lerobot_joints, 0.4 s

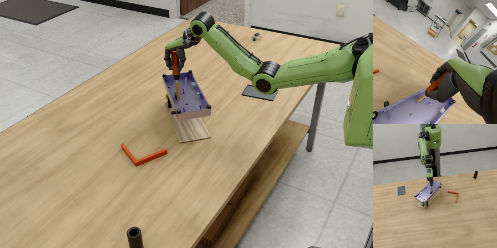R joints 57 16 73 -91 13, 708 -323 266, 6 -2 -100, 92 -39 6, 20, tips 15 30 124, 24 63 125, 6 67 125, -10 43 56. Torso joints 663. Base. Camera 294 922 937, 24 -78 -58, -96 -27 -4
{"j1.pos": 57.0, "j2.pos": 15.6, "j3.pos": 72.8, "j4.pos": -90.7, "j5.pos": 13.1, "grip.pos": 21, "thumb_x.pos": 15.2, "thumb_y.pos": 30.2, "thumb_z.pos": 123.9, "index_x.pos": 24.3, "index_y.pos": 63.1, "index_z.pos": 125.1, "middle_x.pos": 6.3, "middle_y.pos": 67.2, "middle_z.pos": 125.3, "ring_x.pos": -9.9, "ring_y.pos": 42.9, "ring_z.pos": 55.6, "t1.pos": 663.3, "forward.pos": 0.0, "left.pos": 0.0, "turn_left.pos": 0.0}

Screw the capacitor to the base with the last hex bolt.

{"j1.pos": 56.7, "j2.pos": 15.6, "j3.pos": 73.1, "j4.pos": -90.6, "j5.pos": 13.2, "grip.pos": 5, "thumb_x.pos": 15.9, "thumb_y.pos": 49.3, "thumb_z.pos": 117.7, "index_x.pos": 23.1, "index_y.pos": 57.1, "index_z.pos": 123.0, "middle_x.pos": 6.1, "middle_y.pos": 53.8, "middle_z.pos": 119.7, "ring_x.pos": -9.9, "ring_y.pos": 42.4, "ring_z.pos": 56.2, "t1.pos": 663.4, "forward.pos": 0.0, "left.pos": 0.0, "turn_left.pos": 0.0}
